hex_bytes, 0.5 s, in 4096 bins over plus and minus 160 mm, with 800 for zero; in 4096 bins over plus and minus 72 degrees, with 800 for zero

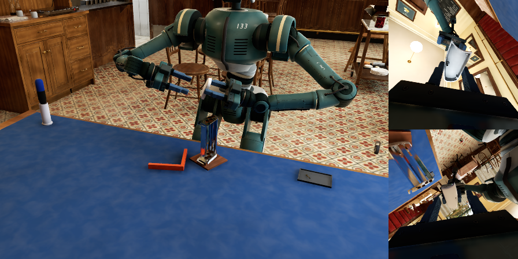R -23 394 1177, 94 34 0, 14 -38 91, 62. L 58 389 1146, -95 -30 -1, -14 48 -87, 42. Base. Camera 670, 1 44 90, 100 -1 0

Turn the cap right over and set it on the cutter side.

7F87FE80280080080070387077183682A7DF7F7B59800800800
